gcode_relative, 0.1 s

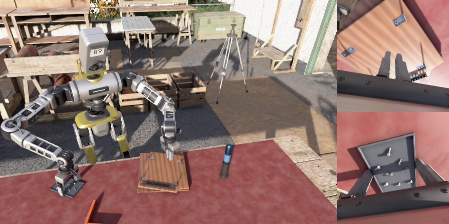R 406 -299 14, -11 -10 -99, 62 -78 1, 96. L 554 223 93, 0 1 -100, 99 12 0, 12. Base. Camera 1394 -281 1005, -73 43 -53, 50 86 0

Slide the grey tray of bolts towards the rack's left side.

T1 G91 G1 X-4.1 Y14.0 Z0.9 A0.0 B0.0 C0.0 S85.6
